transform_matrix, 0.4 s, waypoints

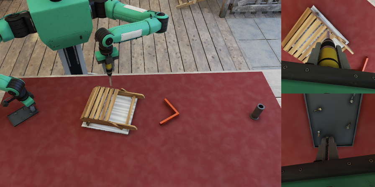R 410 -330 16, -3 6 -100, -89 -45 0, 4. L 507 131 243, 0 0 -100, 2 100 0, 34. Base. Camera 1401 -94 1136, -58 27 -77, 41 91 1
right matrix: 0.450 -0.893 -0.033 0.410 -0.891 -0.451 0.061 -0.330 -0.070 0.002 -0.998 0.016; gripper: 0.004
left matrix: -1.000 0.022 -0.001 0.507 0.022 1.000 0.000 0.131 0.001 0.000 -1.000 0.243; gripper: 0.034
base: 0.000 0.000 0.000

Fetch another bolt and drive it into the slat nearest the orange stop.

right matrix: 0.450 -0.893 -0.010 0.411 -0.893 -0.450 0.005 -0.333 -0.009 0.007 -1.000 0.013; gripper: 0.000
left matrix: -1.000 0.022 -0.001 0.508 0.022 1.000 0.000 0.131 0.001 0.000 -1.000 0.244; gripper: 0.000
